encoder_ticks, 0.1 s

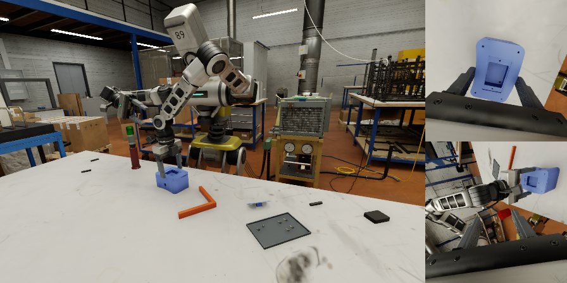R joints 63 83 -57 128 -36 54 -151, 323 -141 293, 1 91 -42, 0 -42 -91, 60. L joints 116 -3 -133 104 -63 46 -18, 342 -6 72, -5 3 -100, -98 20 5, 80. Torso joints 369. Base. Camera 934 491 406, -86 -44 -28, -44 90 -5
2761,2990,1398,3505,1635,2664,334,60,3373,2015,532,3235,1334,2567,1843,80,369,0,0,2048

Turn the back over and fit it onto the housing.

2761,2990,1397,3504,1636,2664,333,60,3390,1999,516,3258,1301,2529,1887,70,369,0,0,2048
